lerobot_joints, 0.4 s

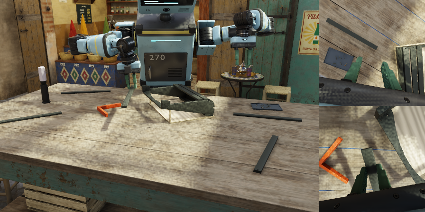R joints 116 44 -85 112 92 -89 -111, 469 -172 137, -3 10 -99, 4 99 10, 22. L joints 151 71 -106 115 94 -87 43, 484 370 254, 26 0 -97, 1 -100 0, 44. Torso joints 370. Base. Camera 1869 -12 498, -95 -2 -32, -1 100 -1
{"right_j1.pos": 115.7, "right_j2.pos": 44.4, "right_j3.pos": -84.6, "right_j4.pos": 111.5, "right_j5.pos": 92.5, "right_j6.pos": -89.1, "right_j7.pos": -111.1, "right_grip.pos": 20, "left_j1.pos": 150.9, "left_j2.pos": 71.0, "left_j3.pos": -106.0, "left_j4.pos": 115.0, "left_j5.pos": 94.4, "left_j6.pos": -87.3, "left_j7.pos": 43.3, "left_grip.pos": 40, "t1.pos": 370.0, "forward.pos": 0.0, "left.pos": 0.0, "turn_left.pos": 0.0}

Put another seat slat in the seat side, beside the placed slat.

{"right_j1.pos": 117.6, "right_j2.pos": 35.3, "right_j3.pos": -83.6, "right_j4.pos": 118.0, "right_j5.pos": 94.5, "right_j6.pos": -88.3, "right_j7.pos": -104.0, "right_grip.pos": 0, "left_j1.pos": 151.2, "left_j2.pos": 70.9, "left_j3.pos": -105.8, "left_j4.pos": 114.9, "left_j5.pos": 94.6, "left_j6.pos": -87.6, "left_j7.pos": 43.3, "left_grip.pos": 40, "t1.pos": 367.9, "forward.pos": -0.1, "left.pos": -0.2, "turn_left.pos": 0.0}
